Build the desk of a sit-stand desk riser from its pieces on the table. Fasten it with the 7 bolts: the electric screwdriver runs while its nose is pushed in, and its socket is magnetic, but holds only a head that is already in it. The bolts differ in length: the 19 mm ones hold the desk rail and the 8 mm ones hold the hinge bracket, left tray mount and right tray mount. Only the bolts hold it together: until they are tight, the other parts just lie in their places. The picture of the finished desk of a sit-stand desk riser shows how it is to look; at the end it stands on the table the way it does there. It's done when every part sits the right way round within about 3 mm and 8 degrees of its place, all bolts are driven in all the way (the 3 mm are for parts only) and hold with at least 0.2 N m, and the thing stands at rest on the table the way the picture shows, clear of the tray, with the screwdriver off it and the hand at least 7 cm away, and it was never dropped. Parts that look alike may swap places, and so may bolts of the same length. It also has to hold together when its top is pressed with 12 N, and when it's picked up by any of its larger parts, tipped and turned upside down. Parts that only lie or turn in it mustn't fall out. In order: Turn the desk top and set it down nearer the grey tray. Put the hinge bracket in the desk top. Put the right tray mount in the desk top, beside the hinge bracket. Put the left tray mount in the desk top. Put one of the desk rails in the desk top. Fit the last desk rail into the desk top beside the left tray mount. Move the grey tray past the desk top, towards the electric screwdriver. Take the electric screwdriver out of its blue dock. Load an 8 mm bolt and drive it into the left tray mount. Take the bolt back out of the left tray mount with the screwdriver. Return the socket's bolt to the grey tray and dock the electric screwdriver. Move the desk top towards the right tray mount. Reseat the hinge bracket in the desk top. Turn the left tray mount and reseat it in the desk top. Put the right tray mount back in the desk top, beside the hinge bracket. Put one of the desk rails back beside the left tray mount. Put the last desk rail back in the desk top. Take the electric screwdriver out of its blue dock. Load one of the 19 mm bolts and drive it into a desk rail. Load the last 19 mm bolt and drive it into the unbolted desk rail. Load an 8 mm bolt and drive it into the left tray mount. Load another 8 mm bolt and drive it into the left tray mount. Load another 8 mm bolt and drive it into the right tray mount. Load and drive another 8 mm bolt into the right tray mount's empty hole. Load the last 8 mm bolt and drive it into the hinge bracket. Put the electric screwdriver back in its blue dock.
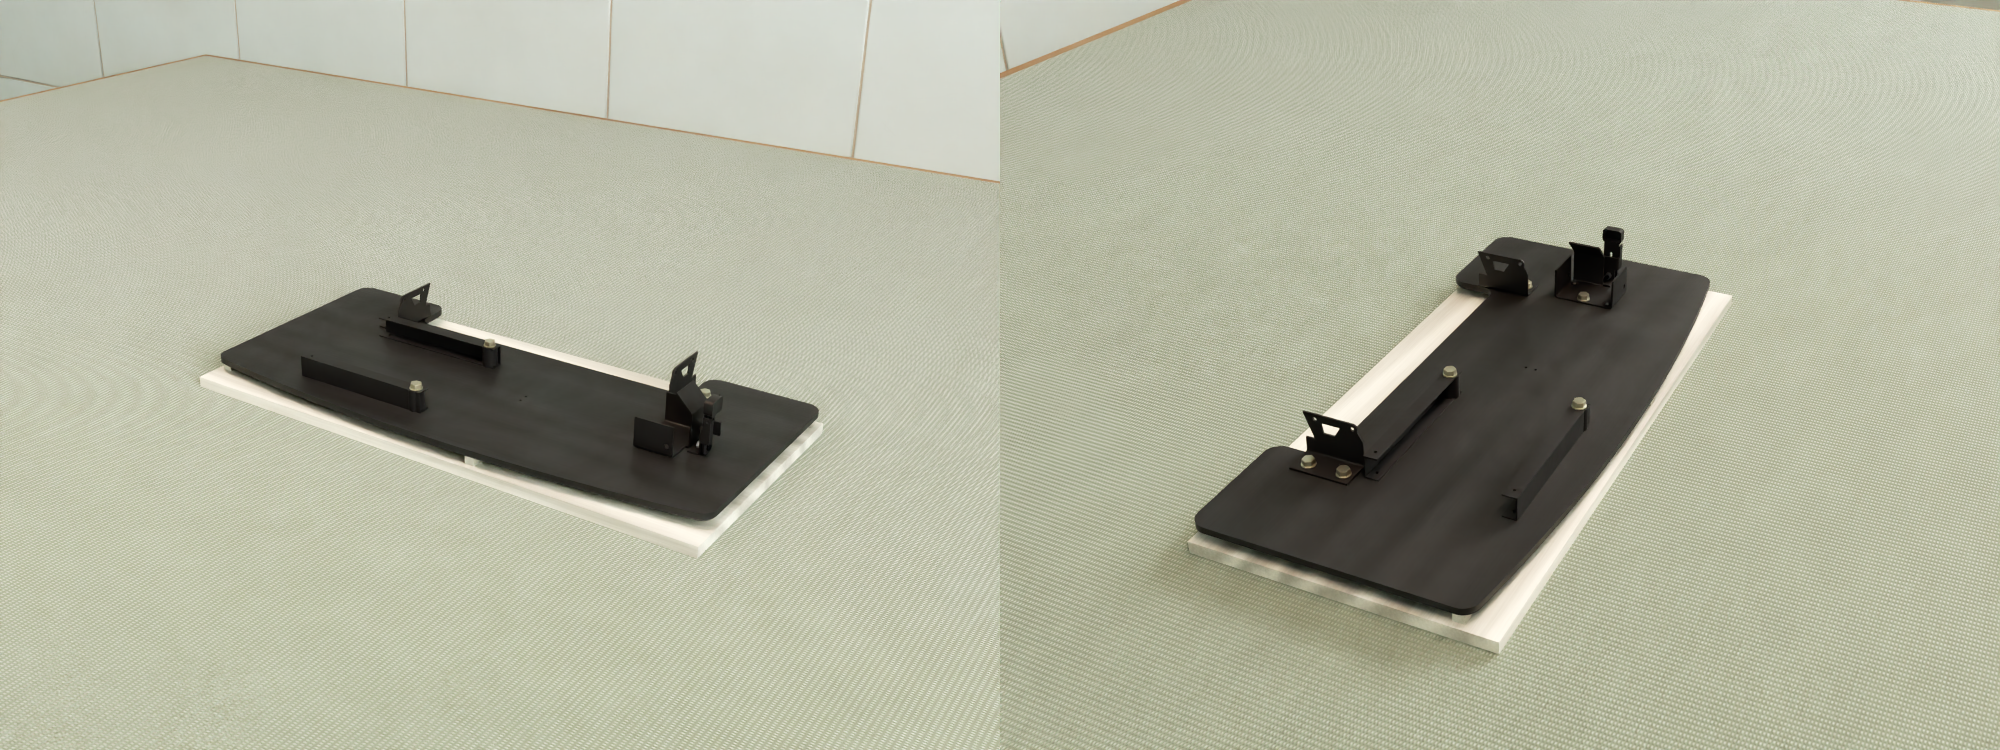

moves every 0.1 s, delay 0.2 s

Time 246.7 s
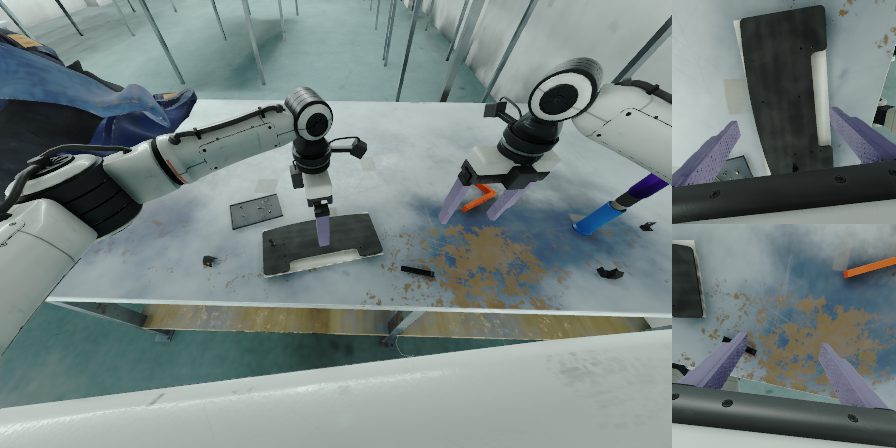C554 R576602328500600500600500507101e626547273 L489614335500600500521500402128e425551297 E494554

R544507491500503500489
R544508490
R544509490500502499489
R543509490500503499500
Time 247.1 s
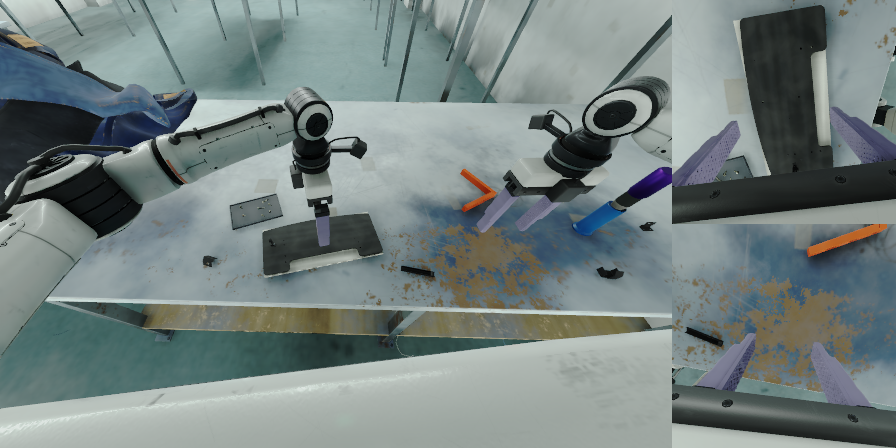C554 R596606324500600500600500503078e633542258 L489614335500600500521500402128e425551297 E494554

R542508491500503500489
R543508491500503500500
R543508491500503499491
R544508491500503499500
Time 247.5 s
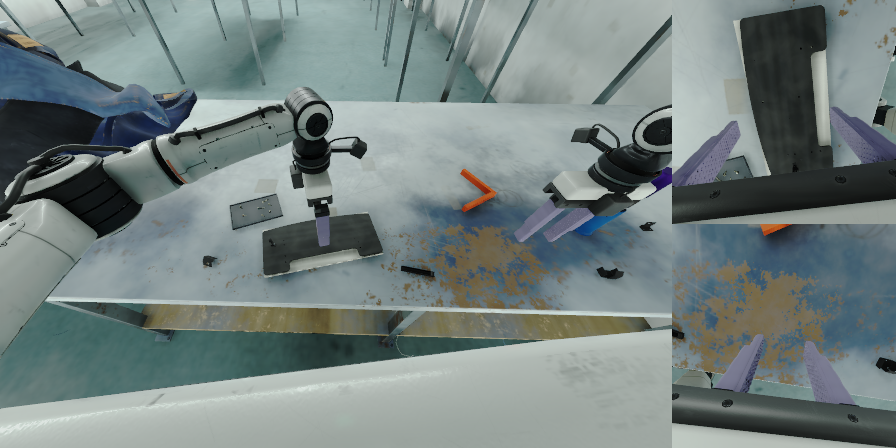C554 R613609320500600500600500499057e636536247 L489614335500600500521500402128e425551297 E494554

R544508491500503500500e501496488
R544508491500503500500
R543508491
R543507492501502499500
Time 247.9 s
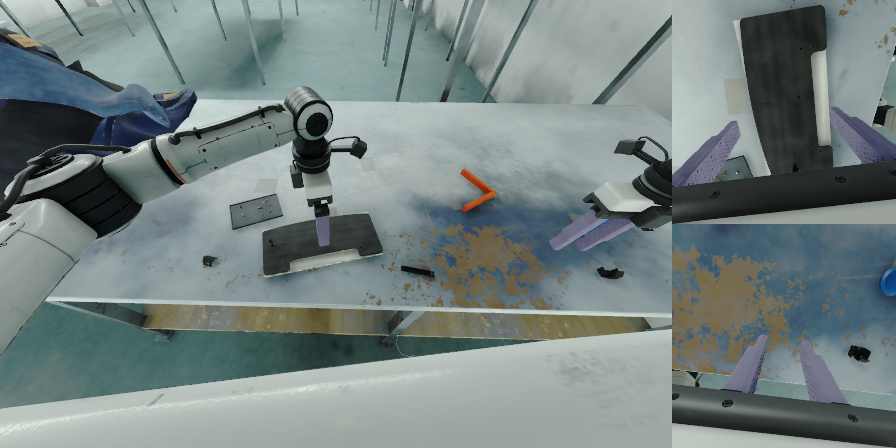C554 R634612315500600500600500494047e637532241 L489613335500600500521500402128e425550297 E494554

R544508492500503499500
R543508492500503499500
R540509491500503499500
R533507492
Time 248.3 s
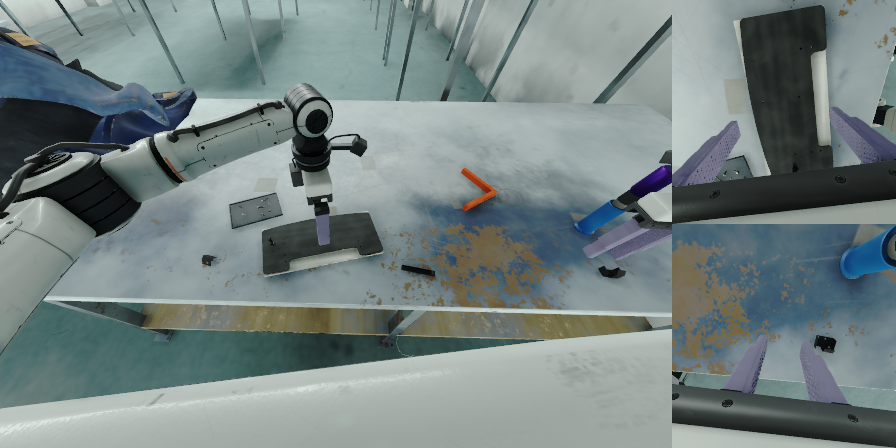C554 R654615311500600500600500491047e637531240 L489612335500600500521500402128e425550297 E494554

R525505495500501500500
R515502498
R506500499500501499500
R501500500
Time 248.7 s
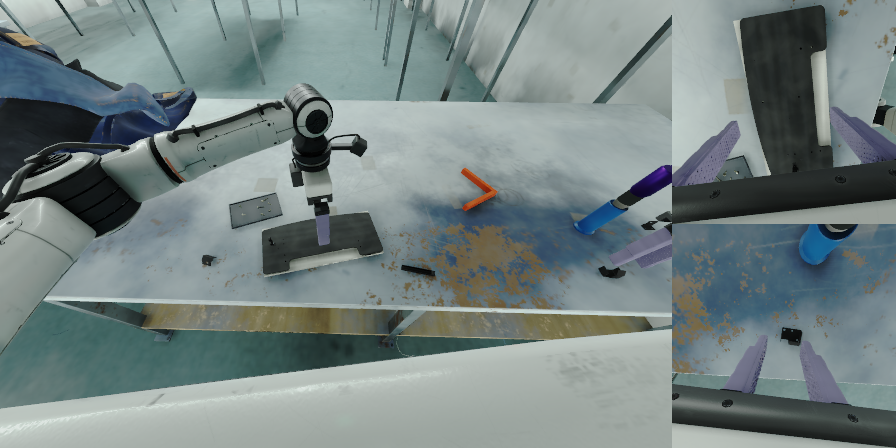C554 R667618308500600500599500488047e637533242 L489612335500600500521500402128e425550297 E494554

hold
hold
hold
hold
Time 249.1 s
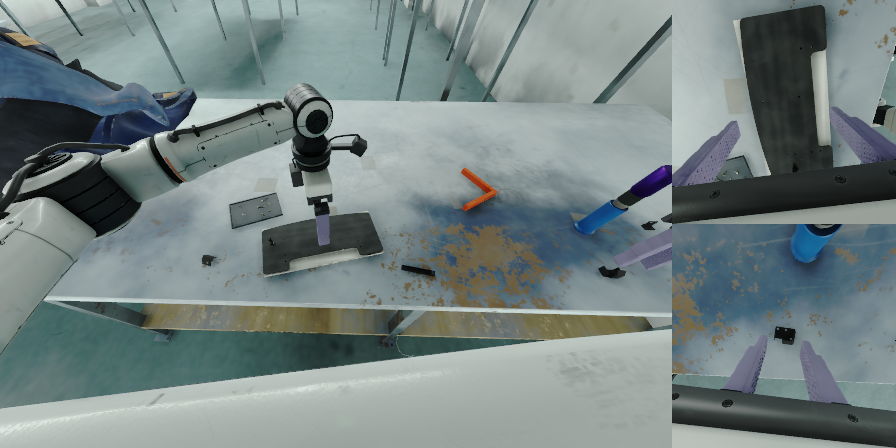C554 R670619308500600500599500487047e637534243 L489612335500600500521500402128e425550297 E494554

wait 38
R500500500500500500503
R500506501
R501515501
R501518501
R502515501500501500496
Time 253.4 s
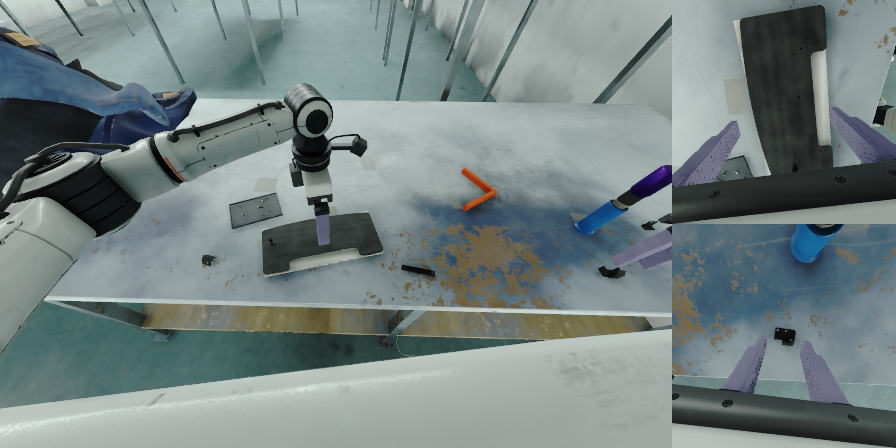C554 R670620308500600500599500487050e637534243 L489612335500600500521500402128e425550297 E494554

R501511500
R500509500
R501509499501500500506
R500509499
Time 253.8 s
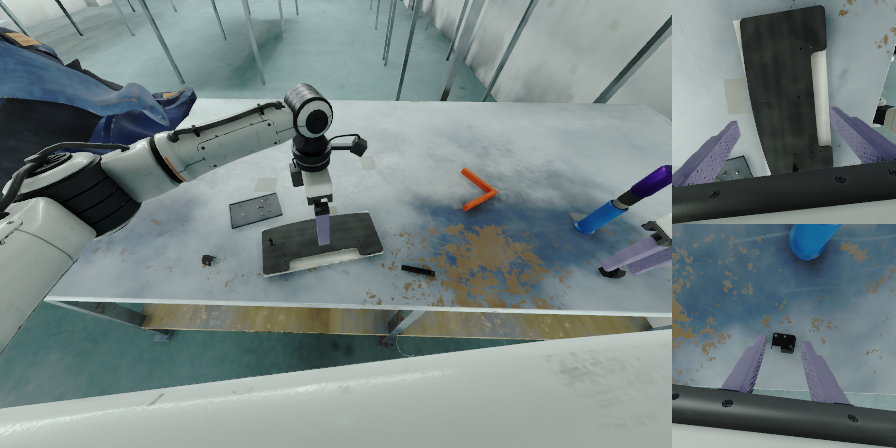C554 R671627308500600500599500486050e636536245 L489612335500600500521500402128e425550297 E494554

R500508500
R499507500
R500504500
hold
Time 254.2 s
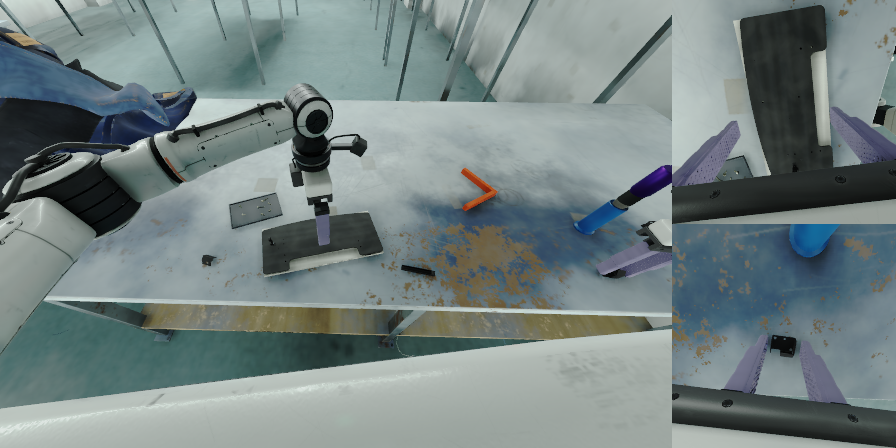C554 R671630308500600501599500486046e636537246 L489612335500600500521500402128e425550297 E494554

hold
R499500500500500500460
R499500500500500500460
R500500500499500499460
R501500500499500500460
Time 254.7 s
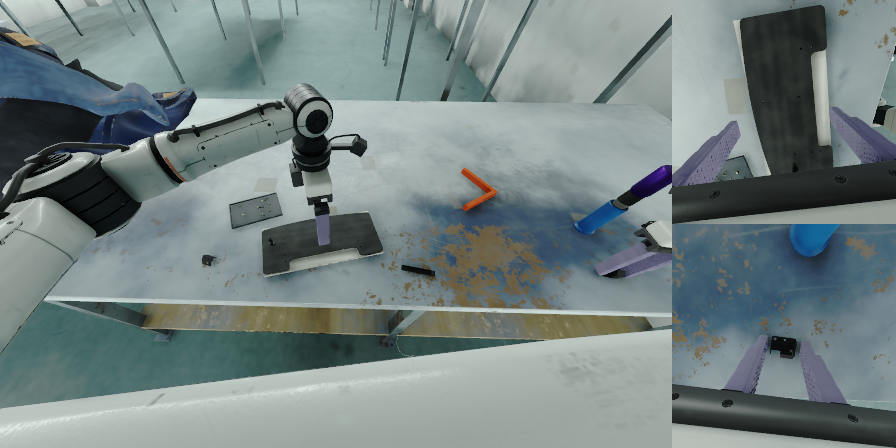C554 R670631308500600501599500486046e636537246 L489612335500600500521500402128e425550297 E494554

R500500500500500500490
R500500500501500500490
R500500500500500500490
hold
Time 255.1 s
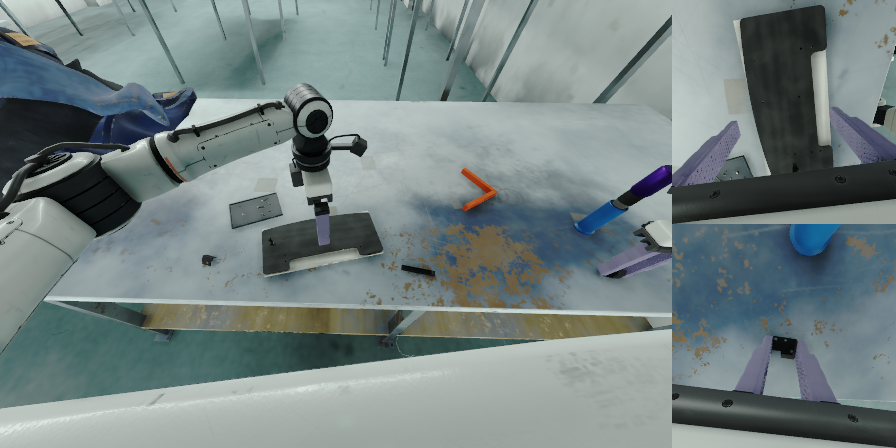C554 R671631308500600500599500486033e636538246 L489612335500600500521500402128e425550297 E494554

hold
hold
hold
hold
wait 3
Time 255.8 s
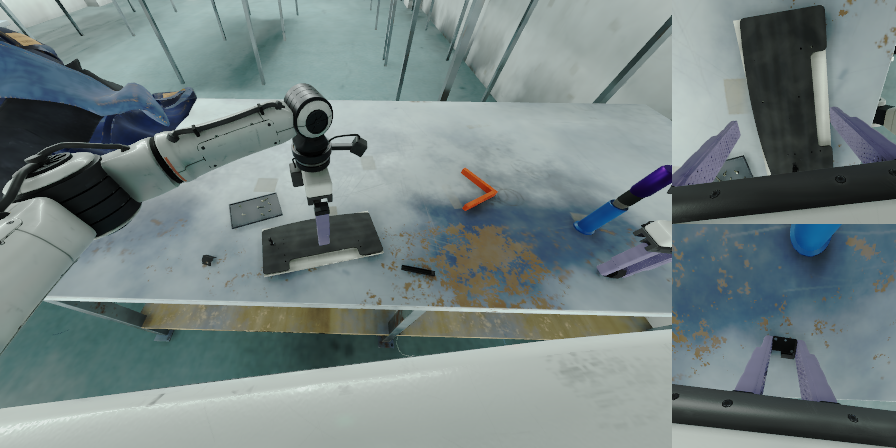C554 R671631308501600500599500486033e636538246 L489612335500600500521500402128e425550297 E494554

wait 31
R500499500 L499500500
R500491499 L492499498
R499481499 L483497496
R490475501500501500500 L472494494
R479474502500504500500 L463493492e465495489
R465483503500506500500e501489487 L458493492
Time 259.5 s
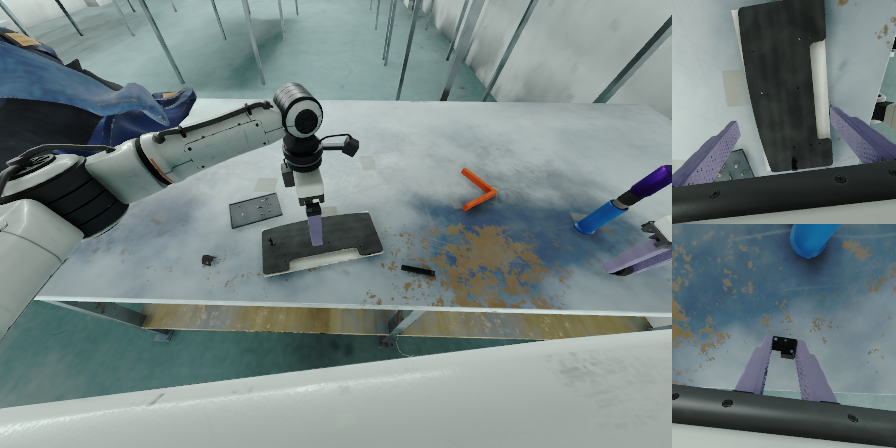C554 R670626308501600500599499486033e636536245 L484611334500600500521500402128e421550296 E494554

R455493505500507501500 L457493492
R450499505500508501500 L457493492e465495483
R451498506500509501500 L457491492
R451500505500509501500 L457492491
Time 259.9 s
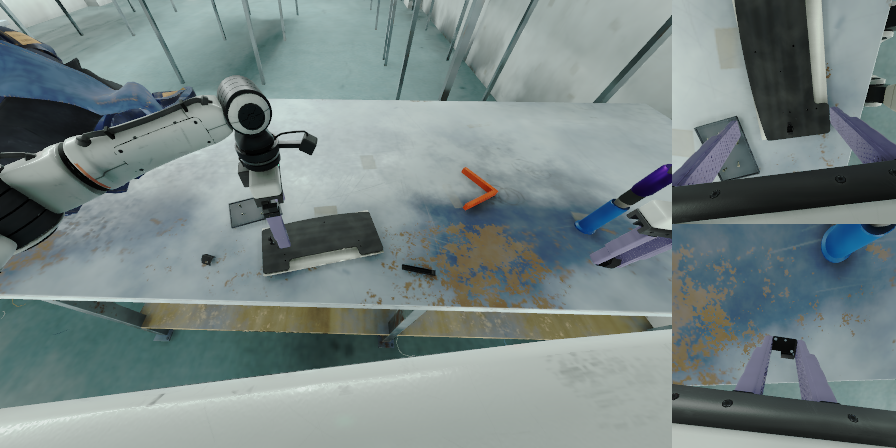C554 R656619309501600500598499478033e637530240 L468608331501600500521500402128e405549290 E494554

R451501505499508501500 L457493491
R452501504500508501500 L457494491
R452501504500508501500 L458494492
R451501504500509501500 L459493491
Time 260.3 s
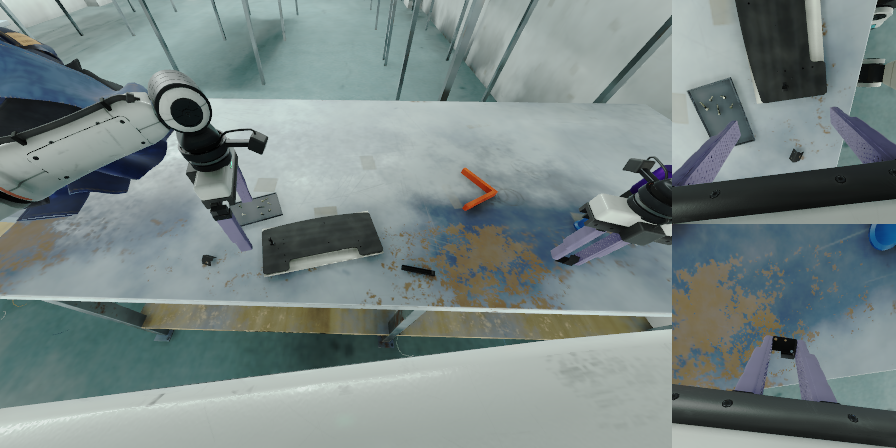C554 R634619312501600500594499466033e637530240 L449605327501600500521500402128e390547281 E494554

R450500505500509500500 L459493490
R450499504500508500500 L459494490e479491474
R450499504500508501500 L461494491
R451499504500509501500e494515524 L469495494
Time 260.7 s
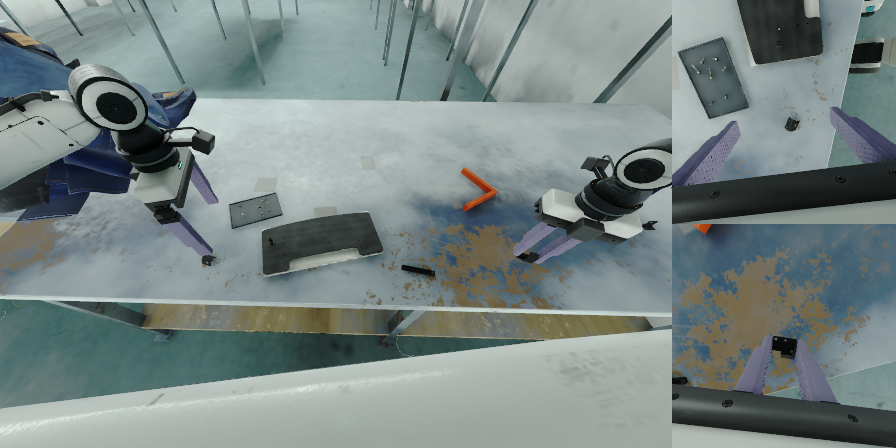C554 R610620314501600500588499452033e636535245 L428602323501600500521500402128e379545269 E494554

R451499504500509500500 L478496496
R451499505500508500500 L489497498
R451501505500508501500e486519532
R451501506500508501500 L500500501
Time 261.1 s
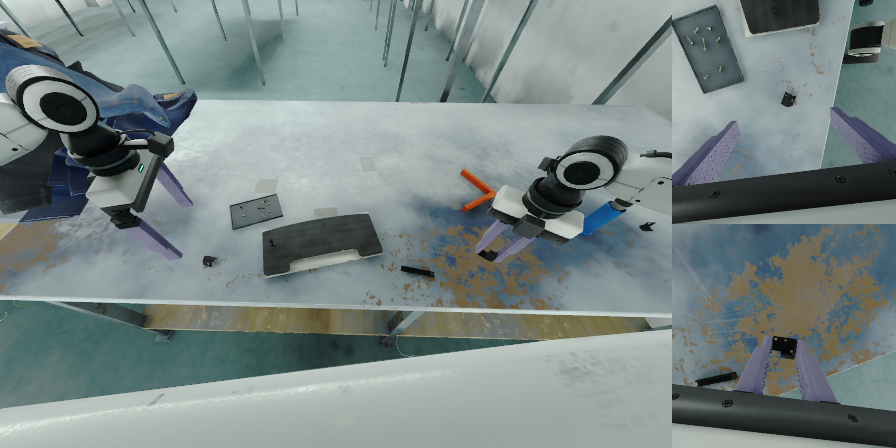C554 R588620316501600500581499441033e634543255 L416601320501600500521500402128e372543260 E494554

R451500506500508501500
R450499504500509501500
R451498504500509500500
R452499503500508500500
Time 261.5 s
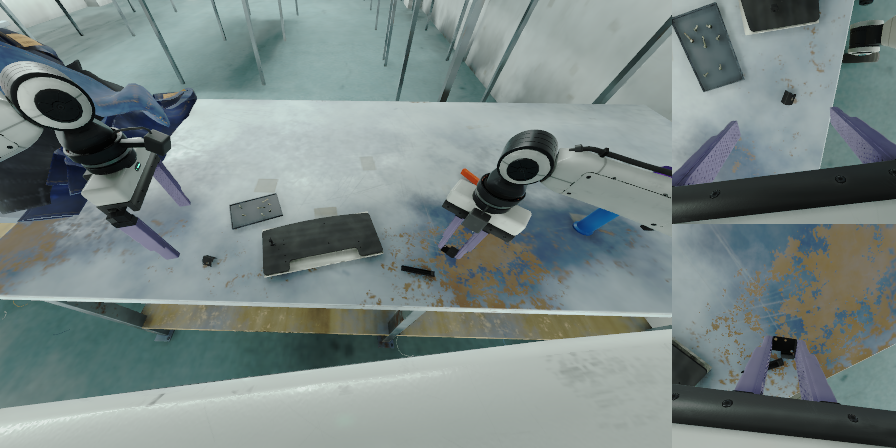C554 R569620318500600500574499433033e626552270 L415600320501600500521500402128e372542260 E494554

R452499504500508500500e468513532
R452499504500508501500
R452499504500508501500
R452499505501509501500
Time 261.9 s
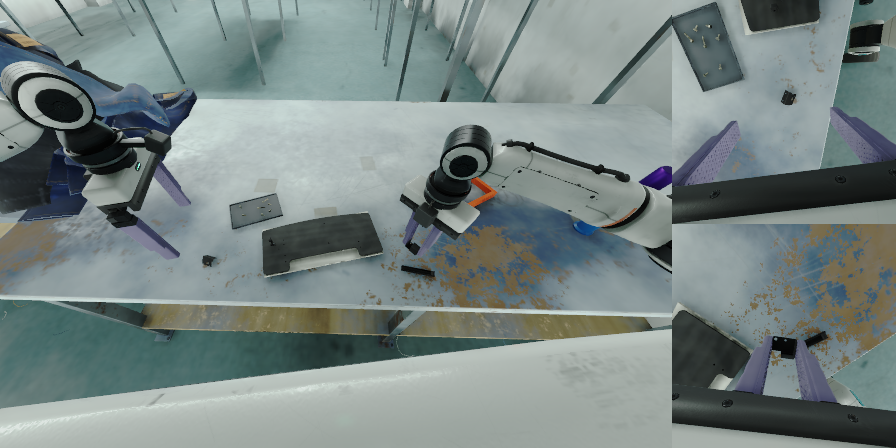C554 R545619320501600499563499423033e613559285 L415600320500600500521500402128e372542260 E494554

R452499505501509500500
R451500505500508500500
R450500504500508500500e454503520
R450500504501508501500
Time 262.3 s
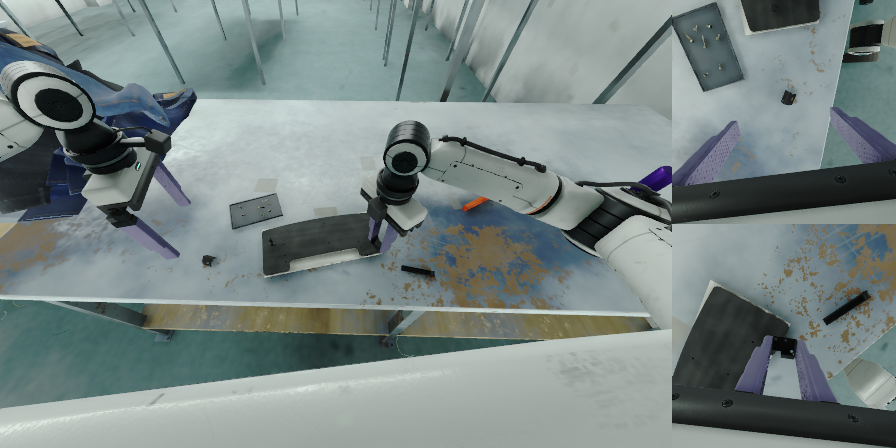C554 R523619322501600499552499415033e595564296 L415600320500600500521500402128e372542260 E494554

R450500505501508501500
R451500505500508501500
R451500505500508501500
R451500505501508501500
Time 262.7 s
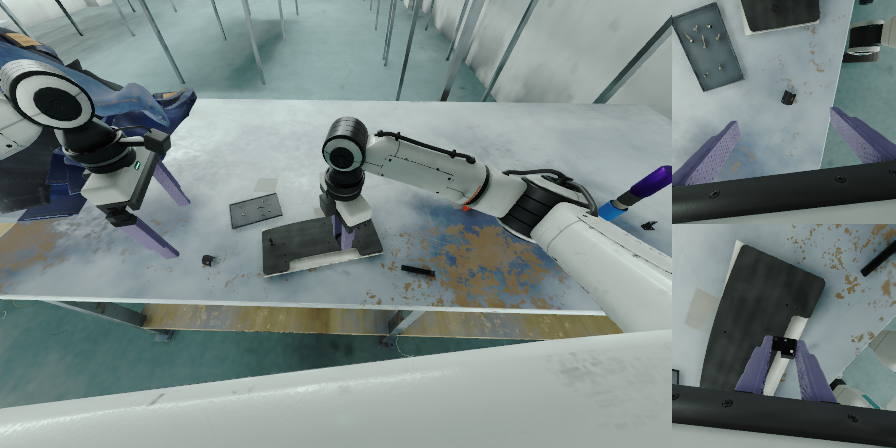C554 R501619324501600499541499409033e574565304 L415600321500600500521500402128e372542260 E494554

R451500504501508501500e453492501
R453500505501508501500
R455500506501508501500
R464500505501506501500
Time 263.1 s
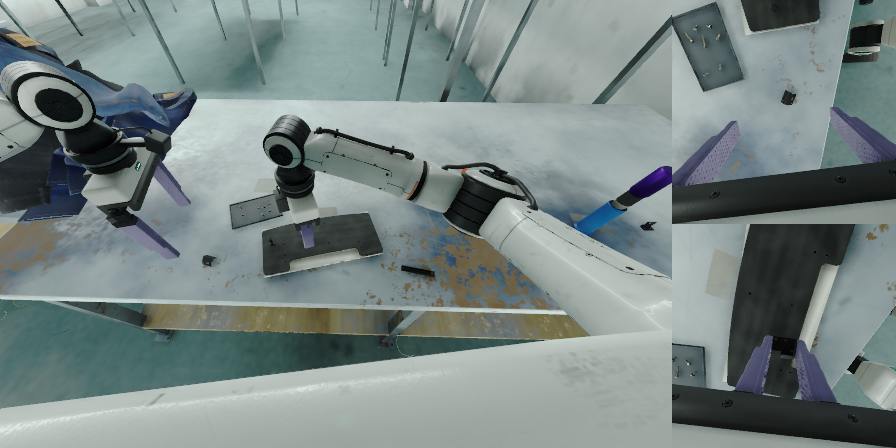C554 R479619326501600499530499404033e553564306 L415600320500600500521500402128e372543260 E494554

R474499503501504501500
R486499501501503501500
hold
R500500501
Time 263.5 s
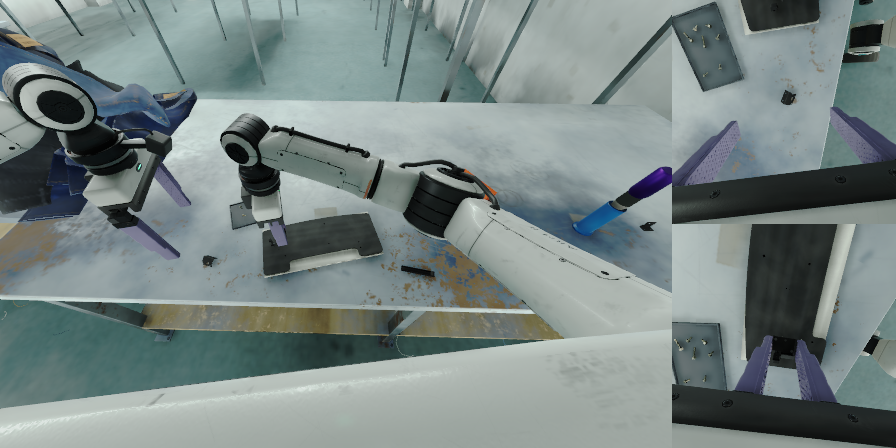C554 R465619328500600499521499402033e536561303 L415601320500600500521500402128e372543260 E494554

hold
hold
hold
hold
hold
